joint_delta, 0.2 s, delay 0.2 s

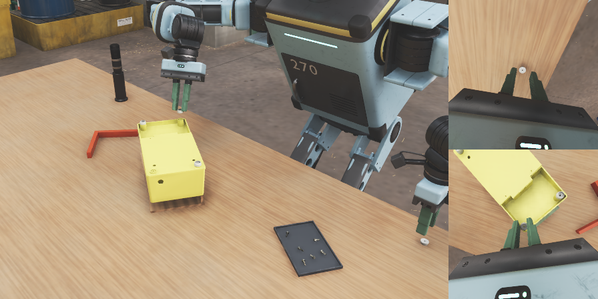R joints 117 57 -83 128 -105 76 -138, 482 -189 153, 37 22 -90, 51 -86 0, 16. L joints 111 95 -93 125 -97 79 -59, 348 457 49, -1 0 -100, -100 -1 1, 28. Torso joints 353. Base. Camera 1160 668 656, -61 -61 -51, -71 70 0

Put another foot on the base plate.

R491500496501488494501495 B500500500
